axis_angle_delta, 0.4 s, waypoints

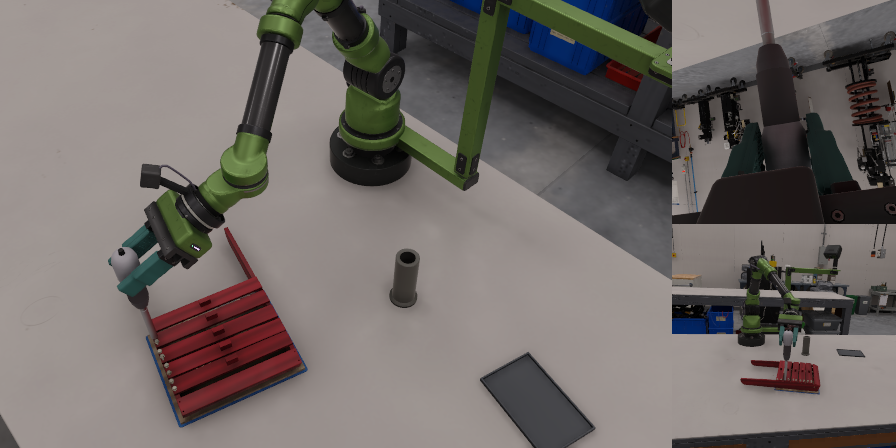R 581 112 205, 83 -22 -52, 25 97 -1, 39. Camera 744 731 910, -45 -51 -73, -75 67 0

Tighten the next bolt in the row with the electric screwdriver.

position: -0.1 0.0 -0.5; rotation: 0.01 0.99 -0.16 0.8; gripper: 0.1
